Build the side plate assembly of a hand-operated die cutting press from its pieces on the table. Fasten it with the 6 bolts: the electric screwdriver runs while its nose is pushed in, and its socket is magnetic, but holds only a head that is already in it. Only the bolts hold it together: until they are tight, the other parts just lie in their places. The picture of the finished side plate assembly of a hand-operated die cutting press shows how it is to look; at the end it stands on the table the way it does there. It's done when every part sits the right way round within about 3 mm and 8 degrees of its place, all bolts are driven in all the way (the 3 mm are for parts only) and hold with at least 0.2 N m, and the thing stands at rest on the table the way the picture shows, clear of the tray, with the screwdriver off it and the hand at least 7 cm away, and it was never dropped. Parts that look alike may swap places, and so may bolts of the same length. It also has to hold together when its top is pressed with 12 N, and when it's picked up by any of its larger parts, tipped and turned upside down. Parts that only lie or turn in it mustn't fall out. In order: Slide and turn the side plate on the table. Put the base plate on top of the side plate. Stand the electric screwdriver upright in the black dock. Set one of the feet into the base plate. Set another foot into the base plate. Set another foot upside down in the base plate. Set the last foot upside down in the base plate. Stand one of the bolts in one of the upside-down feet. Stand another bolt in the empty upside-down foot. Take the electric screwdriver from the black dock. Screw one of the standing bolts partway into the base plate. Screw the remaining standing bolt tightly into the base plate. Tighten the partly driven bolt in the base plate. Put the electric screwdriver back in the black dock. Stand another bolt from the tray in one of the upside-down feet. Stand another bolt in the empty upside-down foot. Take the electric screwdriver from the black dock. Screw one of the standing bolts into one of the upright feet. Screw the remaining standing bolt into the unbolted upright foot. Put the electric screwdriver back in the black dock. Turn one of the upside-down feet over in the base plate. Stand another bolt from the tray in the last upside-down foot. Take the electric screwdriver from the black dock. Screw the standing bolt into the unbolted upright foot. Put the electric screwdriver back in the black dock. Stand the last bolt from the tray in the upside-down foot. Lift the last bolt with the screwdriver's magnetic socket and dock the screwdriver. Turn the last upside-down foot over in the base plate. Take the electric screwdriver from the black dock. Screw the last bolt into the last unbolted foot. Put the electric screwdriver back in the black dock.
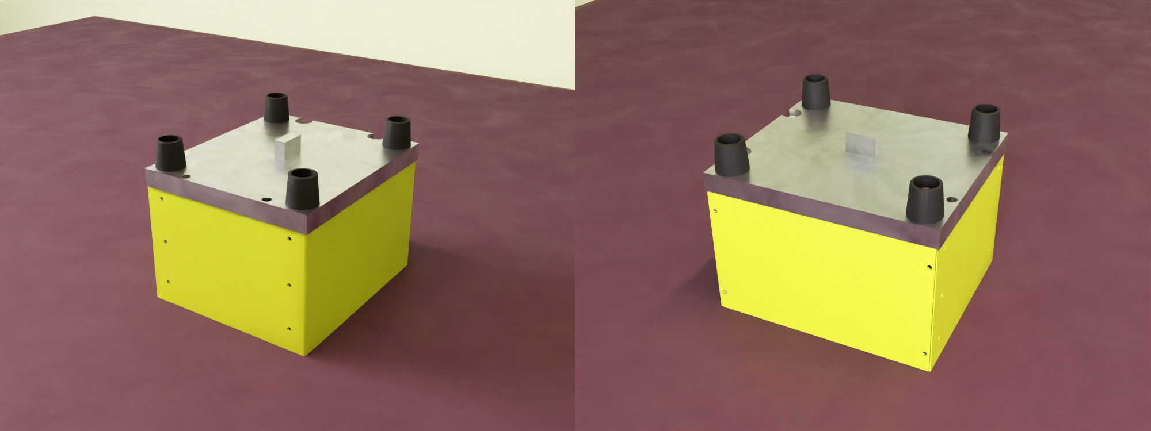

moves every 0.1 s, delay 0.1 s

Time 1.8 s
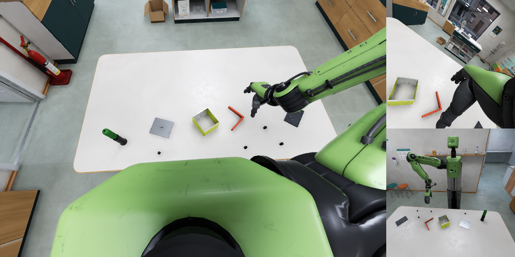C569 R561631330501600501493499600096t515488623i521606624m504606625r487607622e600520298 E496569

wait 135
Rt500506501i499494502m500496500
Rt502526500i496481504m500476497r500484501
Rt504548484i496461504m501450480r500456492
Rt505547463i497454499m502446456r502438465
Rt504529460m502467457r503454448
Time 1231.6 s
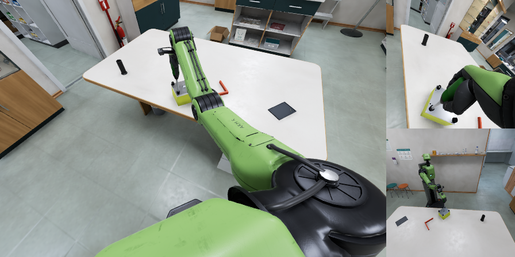C556 R478611413500600500470500595028t515524624i523567625m507567626r490543555e512587327 E478556

hold
R500503501t503532489i499483495
R500500501
R500499500
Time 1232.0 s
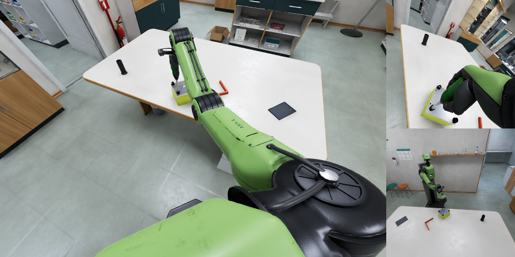C556 R478612413500600500470500595028t515524624i524567625m506567625r490543555e512588327 E478556

hold
hold
hold
hold
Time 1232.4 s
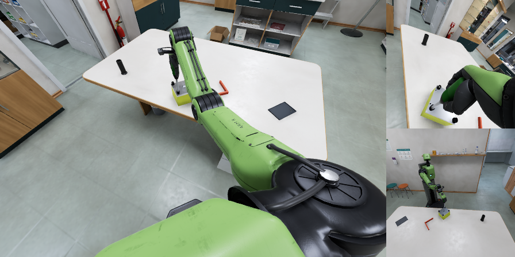C556 R478611413500600500470500595028t514524624i525567625m506567625r490543555e512587327 E478556

hold
R500500501t504532489
R500499501
R500497500
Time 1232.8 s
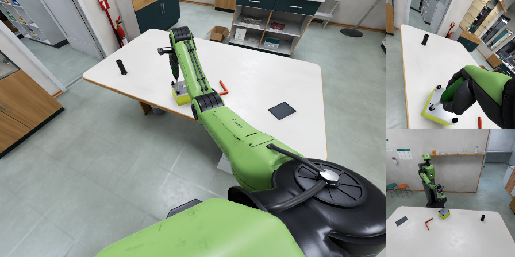C556 R478611413500600500470500595028t514524624i525567625m506567625r490543555e512587327 E478556

R501494499t505532488
R501490499
R500487500
R500487500i497483494
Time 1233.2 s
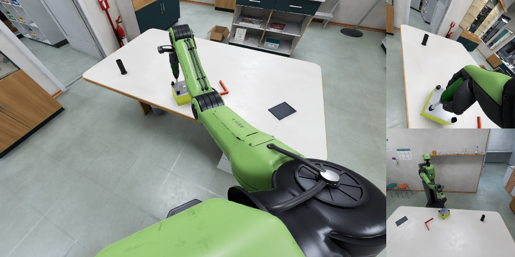C556 R478609413500600500470501595028t516524624i525567625m506567625r490543555e512587327 E478556

R500487501
R501487503
R501487504500500500500
R501491502
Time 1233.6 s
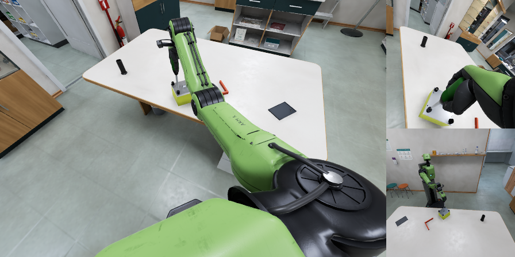C556 R479605414501600500470500595028t516524624i525567625m506567625r490543555e512584328 E478556

R501493501
hold
hold
hold
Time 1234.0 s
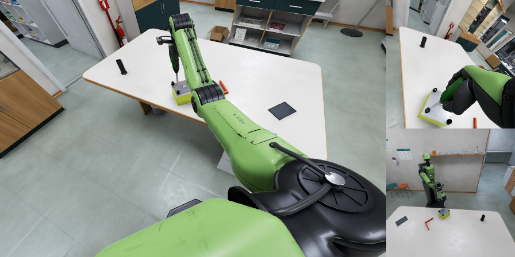C556 R479603414501600500470501596028t516524624i525567625m506567625r490543555e512581329 E478556

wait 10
Rm499485494
Rt503532488
hold
hold
hold
hold
Ri497482494
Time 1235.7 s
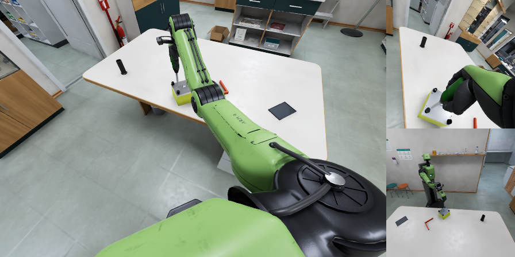C556 R479603414501600500470500596028t516524624i524567625m506567625r490543555e512581329 E478556

hold
hold
hold
hold
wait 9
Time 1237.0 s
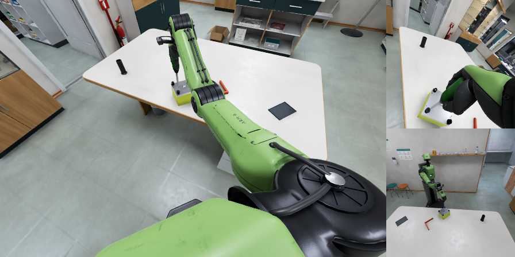C556 R479603414501600500470500596028t516524624i524567625m506567625r490543555e512581329 E478556

hold
Rt503532489
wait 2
Rm500485494
hold
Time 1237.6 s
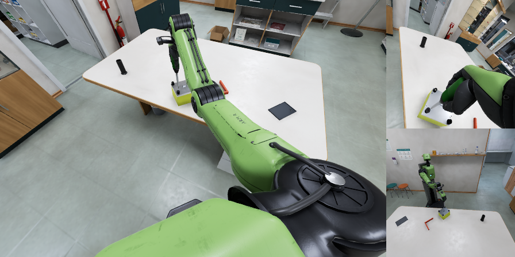C556 R479603414501600500470500596028t515524624i524567625m506567625r490543555e512581329 E478556

hold
hold
R505499502500502500500
R513499506500504500500
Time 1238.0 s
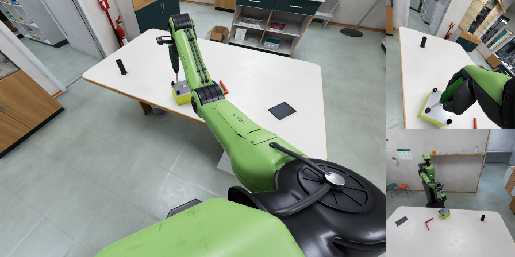C556 R479603414501600500471500596028t515524624i524567625m506567625r490543555e512581329 E478556

R525500512500507500500
R535500516500509500500
R542499517501511500500
R544498515501511500500
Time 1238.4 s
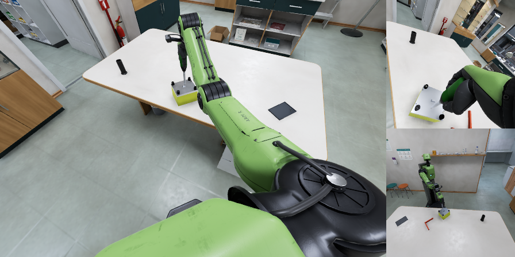C556 R491603420500600499481501598028t515524624i524567625m506567625r490543555e517580331 E478556

R537499510500509500500
R525498506500506500500
R513497503501503500500
hold
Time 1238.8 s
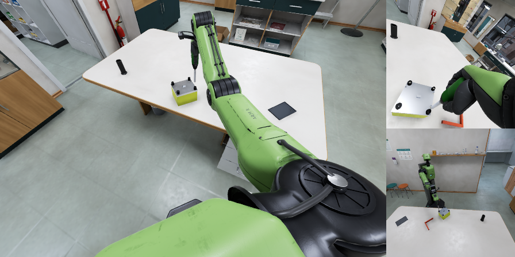C556 R504603424500600500493500600028t515524624i524567625m506567625r490543555e524578333 E478556

hold
hold
hold
hold
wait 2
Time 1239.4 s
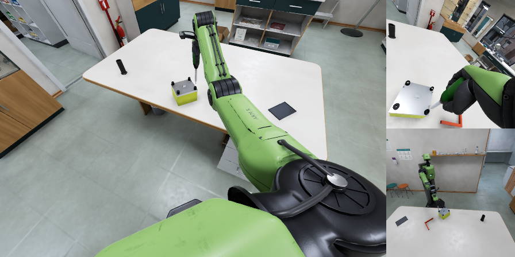C556 R505603425500600500493500600028t515524624i524567625m506567625r490543555e525578333 E478556

hold
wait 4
Rt503532488
Ri496482493
hold
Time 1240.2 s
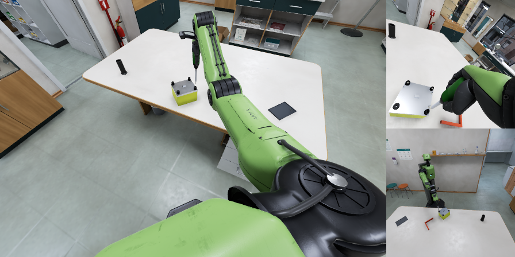C556 R505603425500600500493500600028t515524624i524567625m506567625r490543555e525579333 E478556

Ri497482494
R500499499
R499501498
R498503496499500500500
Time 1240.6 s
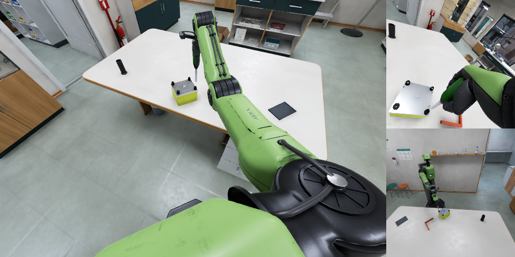C556 R505603425500600500493500600028t515524624i523567625m506567625r490543555e525579333 E478556

R497505495
R497505494
R498506496
R500505498
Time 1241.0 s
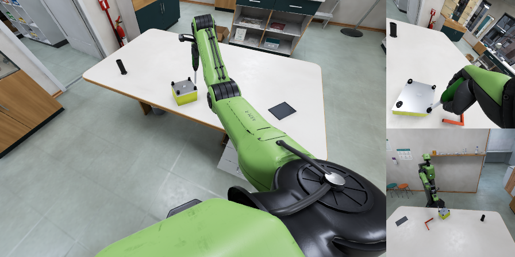C556 R504606423500600500493500600028t515524624i523567625m506567625r490543555e525581332 E478556

R501504499
R500502500
R500500500
hold
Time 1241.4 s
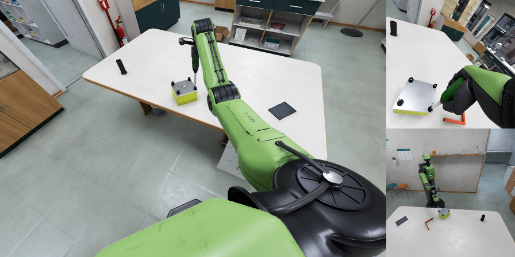C556 R504608422500600500493500600028t515524624i523567625m506567625r490543555e525583331 E478556

hold
hold
hold
hold
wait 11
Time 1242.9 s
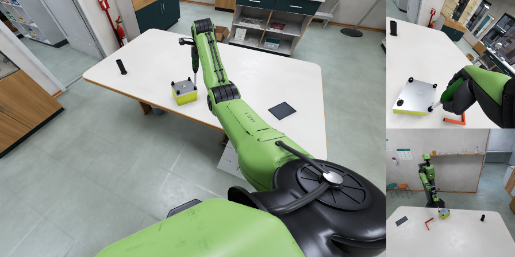C556 R504608423500600500493500600028t515524624i523567625m506567625r490543555e525583331 E478556

Rt502532489
hold
R500499499
R500500499
R500501499t504532488
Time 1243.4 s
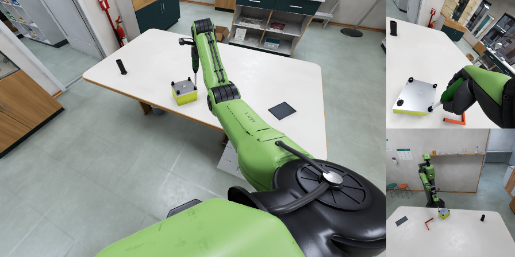C556 R504608422500600500493500600028t514524624i523567625m506567625r490543555e525583331 E478556

hold
R500501500
R500502500
hold
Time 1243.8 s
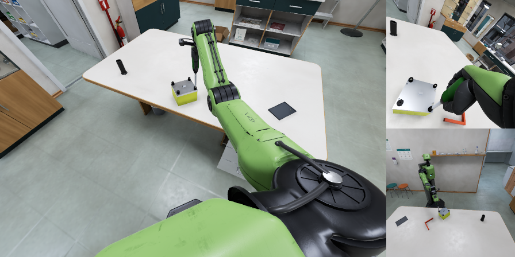C556 R504609423500600500493500600028t514524624i523567625m506567625r490543555e525583331 E478556

R500503499
hold
hold
R500503500
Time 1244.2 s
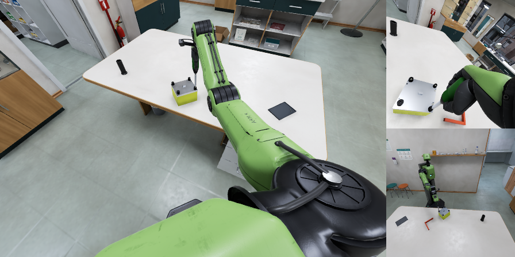C556 R504609423500600500493500600028t514524624i523567625m506567625r490543555e525584331 E478556

hold
Rm500485495
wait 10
Rt505532488
hold
R500502500
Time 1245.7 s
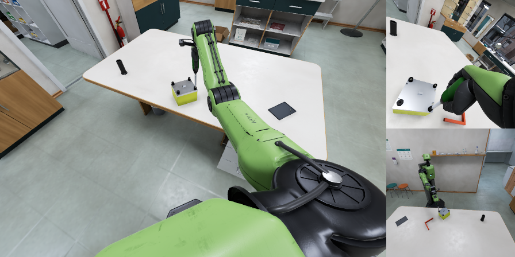C556 R504609423500600500493500600028t515524624i523567625m507567626r490543555e525584331 E478556

R500499500
R500495499
R499496499
Rm499485494
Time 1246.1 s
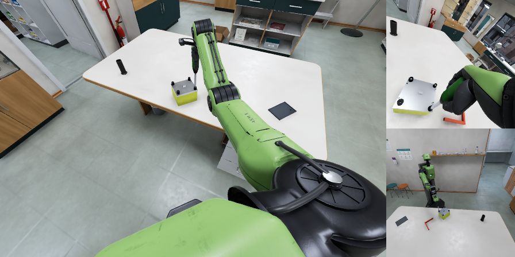C556 R504608422500600499493501600028t516524624i523567625m507567626r490543555e525583331 E478556

R498498499t503532489
hold
hold
hold
Rt502532489
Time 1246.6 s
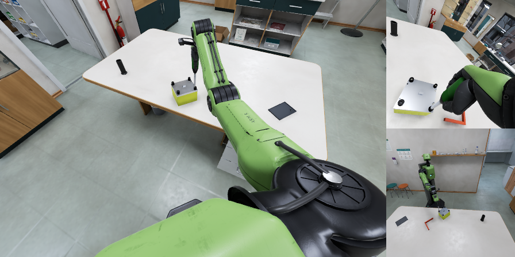C556 R504608422500600499493501600028t516524624i523567625m506567626r490543555e525583331 E478556

hold
hold
hold
hold
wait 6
